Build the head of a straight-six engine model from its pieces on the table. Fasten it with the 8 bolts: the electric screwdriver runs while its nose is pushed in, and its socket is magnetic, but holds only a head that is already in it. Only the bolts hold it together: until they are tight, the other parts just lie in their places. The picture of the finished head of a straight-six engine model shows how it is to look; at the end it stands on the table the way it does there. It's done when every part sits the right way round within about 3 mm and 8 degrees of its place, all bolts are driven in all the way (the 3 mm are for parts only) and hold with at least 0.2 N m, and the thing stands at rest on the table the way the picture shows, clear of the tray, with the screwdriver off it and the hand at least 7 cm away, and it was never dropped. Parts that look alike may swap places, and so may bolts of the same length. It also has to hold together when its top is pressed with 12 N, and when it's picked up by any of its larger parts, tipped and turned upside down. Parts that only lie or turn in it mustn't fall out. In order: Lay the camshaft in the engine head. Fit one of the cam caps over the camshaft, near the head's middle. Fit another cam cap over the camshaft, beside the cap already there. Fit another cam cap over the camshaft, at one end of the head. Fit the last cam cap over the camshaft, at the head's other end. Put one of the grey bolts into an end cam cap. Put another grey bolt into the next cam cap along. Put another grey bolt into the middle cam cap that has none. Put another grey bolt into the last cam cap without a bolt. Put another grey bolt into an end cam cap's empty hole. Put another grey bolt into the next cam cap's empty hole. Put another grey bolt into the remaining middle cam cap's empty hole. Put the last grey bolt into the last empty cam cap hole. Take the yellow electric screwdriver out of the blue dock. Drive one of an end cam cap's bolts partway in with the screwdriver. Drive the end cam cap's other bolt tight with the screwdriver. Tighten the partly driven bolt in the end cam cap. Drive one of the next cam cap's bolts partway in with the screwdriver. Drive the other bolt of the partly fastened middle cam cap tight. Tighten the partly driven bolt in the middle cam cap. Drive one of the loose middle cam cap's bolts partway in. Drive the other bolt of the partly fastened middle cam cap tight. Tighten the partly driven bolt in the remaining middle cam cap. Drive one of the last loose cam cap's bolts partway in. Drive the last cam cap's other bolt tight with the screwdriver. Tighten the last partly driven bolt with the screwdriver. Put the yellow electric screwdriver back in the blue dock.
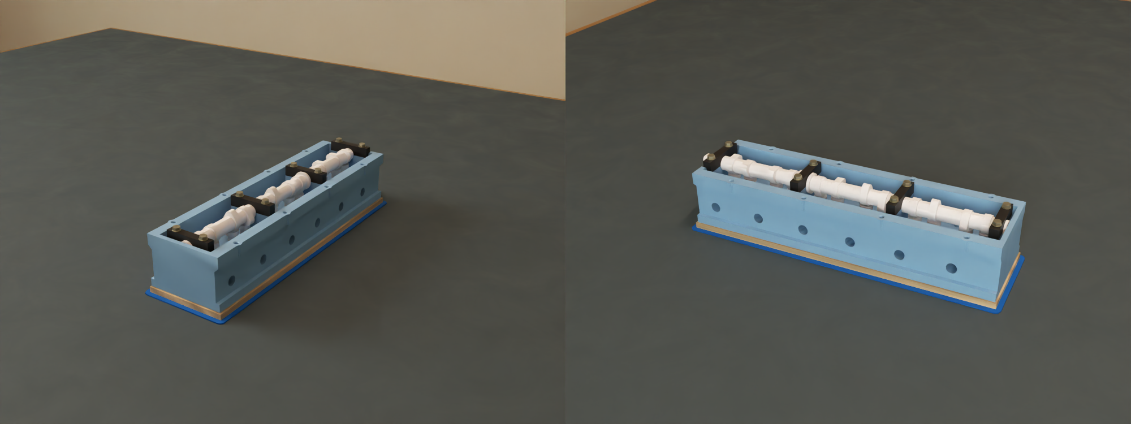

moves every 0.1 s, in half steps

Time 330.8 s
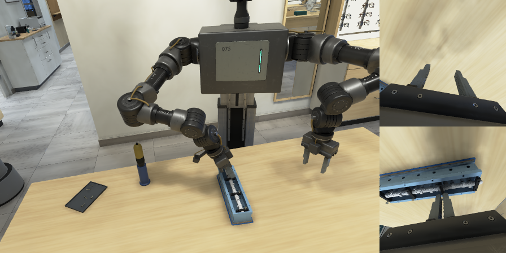C531 R531673434546589500486507599006e441601451 L608664430500600500559500420060e663571430

hold
R501502503
R501502504
hold
R497502503
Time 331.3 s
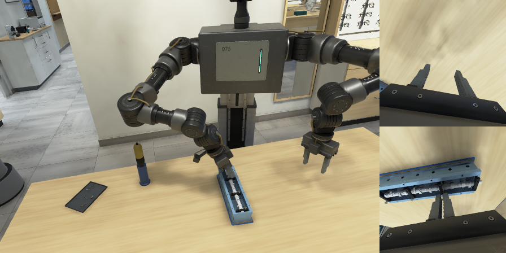C531 R531673434546589500486507599006e441601451 L608664430500600500559500420060e663571430

hold
R496502499
R497504497
hold
hold
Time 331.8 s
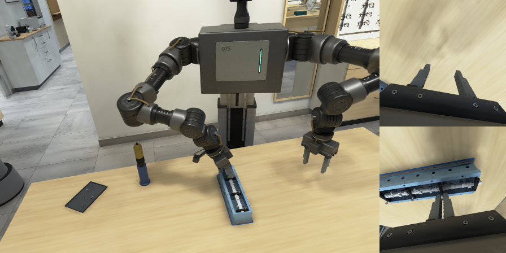C531 R531673434546589500486507599006e441601451 L608664430500600500559500420060e663571430

hold
hold
hold
hold
hold
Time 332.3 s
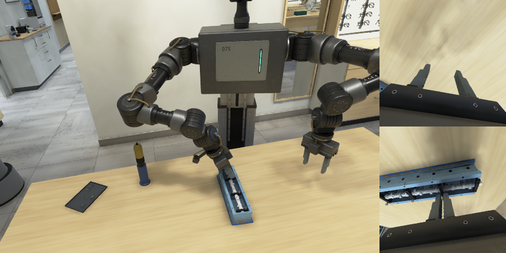C531 R531673434546589500486507599006e441601451 L608664430500600500559500420060e663571430

hold
R500498500
R500496500
R500494500
R500494500
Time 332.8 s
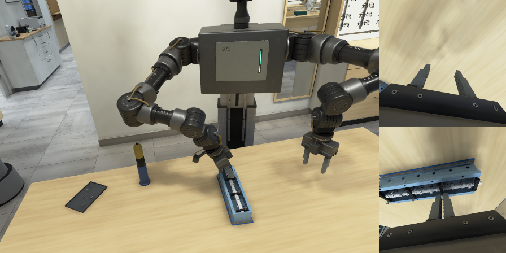C531 R531672434546589500486507599006e441601451 L608664430500600500559500420060e663571430

R500492500
R502492501
R502492501
R504494501
hold
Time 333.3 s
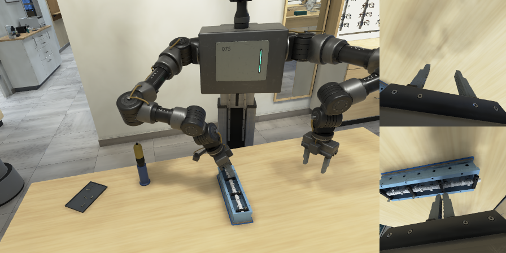C531 R531671434546589500486507599006e441600450 L608664430500600500559500420060e663571430

R502498501
hold
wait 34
R498502499
R498506499
R499508502
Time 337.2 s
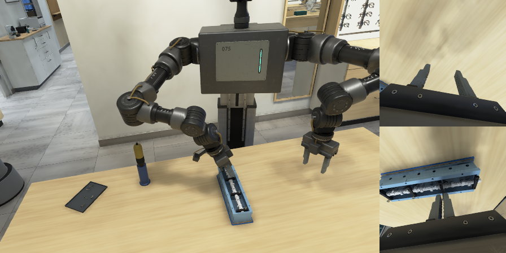C531 R531671434546589500486507599006e441600450 L608664430500600500559500420060e663571430

R502508501
R500506500
R500506500
R500506500
R500506500
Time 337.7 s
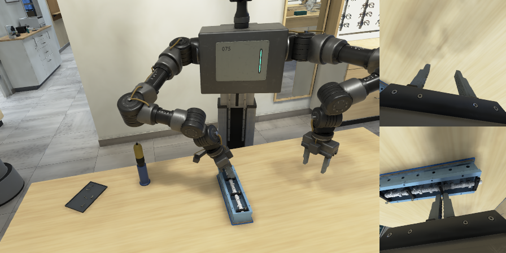C531 R531673434546589500486507599006e441601451 L608664430500600500559500420060e663571430

R500508500
R500500500500500500500
hold
hold
hold
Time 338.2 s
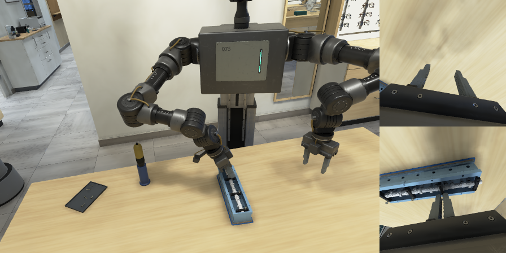C531 R531673434546589500486507599006e441601451 L608664430500600500559500420060e663571430

hold
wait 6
R500502500
R498502499
hold
hold
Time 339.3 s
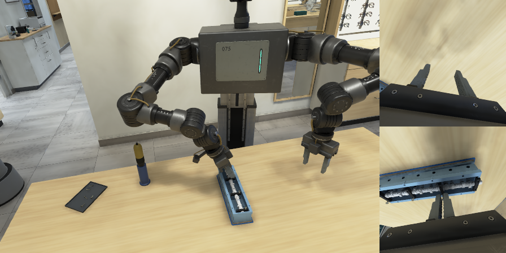C531 R531673434546589500486507599006e441602451 L608664430500600500559500420060e663571430

hold
hold
hold
hold
hold
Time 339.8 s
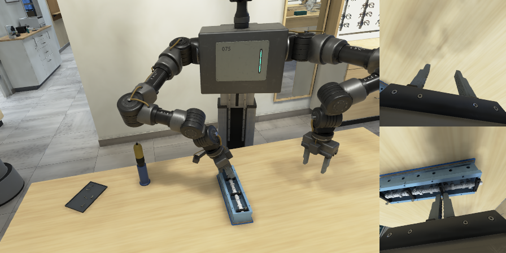C531 R531673434546589500486507599006e441602451 L608664430500600500559500420060e663571430

hold
hold
R502502501
hold
R500504500
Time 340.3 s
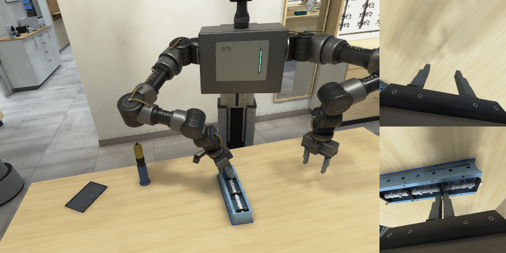C531 R531673434546589500486507599006e441602451 L608664430500600500559500420060e663571430

R501506498
R501506498
R500504500
R499504502
hold
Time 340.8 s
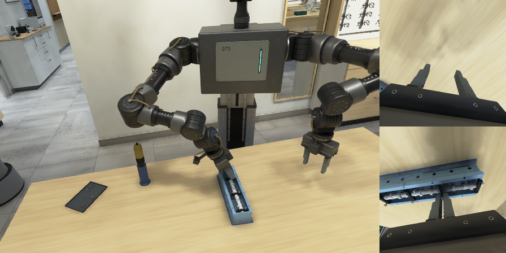C531 R531674434546589500486507599006e441603451 L608664430500600500559500420060e663571430

hold
hold
hold
hold
hold
